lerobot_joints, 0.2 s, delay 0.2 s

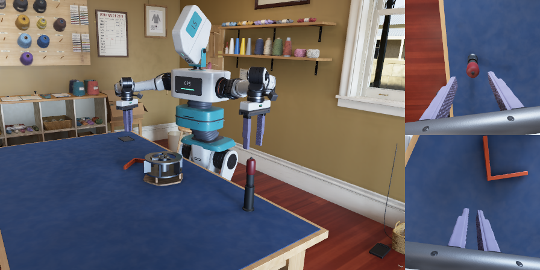R joints 70 54 -64 120 -95 104 -37, 390 -230 168, 0 1 -100, 98 18 0, 17. L joints 114 64 -105 47 93 -102 65, 462 624 273, 0 0 -100, 99 -12 0, 66. Torso joints 349. Base. Camera 1505 1232 622, -75 -61 -26, -64 77 3
{"right_j1.pos": 70.4, "right_j2.pos": 54.0, "right_j3.pos": -64.1, "right_j4.pos": 120.0, "right_j5.pos": -95.0, "right_j6.pos": 103.9, "right_j7.pos": -37.4, "right_grip.pos": 13, "left_j1.pos": 113.9, "left_j2.pos": 64.3, "left_j3.pos": -104.9, "left_j4.pos": 47.0, "left_j5.pos": 92.7, "left_j6.pos": -101.9, "left_j7.pos": 64.6, "left_grip.pos": 52, "t1.pos": 348.8, "forward.pos": 0.0, "left.pos": 0.0, "turn_left.pos": 0.0}

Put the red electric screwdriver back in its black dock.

{"done": true}
